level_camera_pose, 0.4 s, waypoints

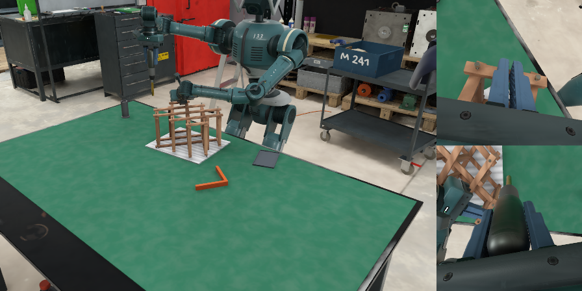R -304 438 1749, -1 100 -4, -93 0 35, 34. L -188 635 1790, -24 52 82, 96 0 28, 4. Base. Camera 821, 0 44 90, 100 -1 0
R424609687499600496407500535034 L453659697476552582596500528004 B500500500

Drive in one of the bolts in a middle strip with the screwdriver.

R425612682499600498407500535000 L453660698477553582596500528007
